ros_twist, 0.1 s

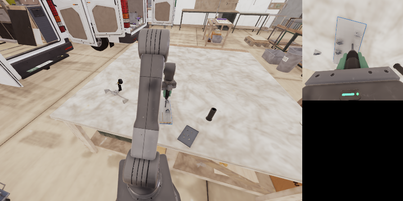R 573 -222 157, -1 0 -100, 14 -99 0, 32. Base. Camera -86 -12 736, 73 -10 -68, -13 -99 0

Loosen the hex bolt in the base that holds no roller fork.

twist: {linear: {x: 0.000, y: 0.000, z: 0.000}, angular: {x: 0.00, y: 0.00, z: 0.00}}
gripper: {position: 0.000}
cmd_vel: {linear: {x: 0.000, y: 0.000}, angular: {z: 0.00}}
